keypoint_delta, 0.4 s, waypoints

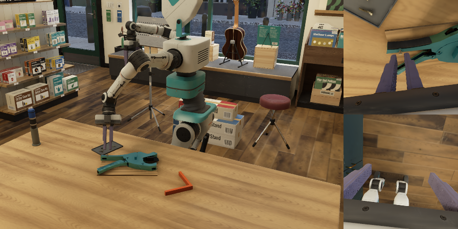R -271 544 2298, 0 100 0, 45 0 89, 128. L -319 795 1514, 2 84 -54, 100 1 5, 16. Base. Camera 868, 0 37 93, 100 -1 0

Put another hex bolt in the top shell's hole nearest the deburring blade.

R500500500 L507492491491536588492537603
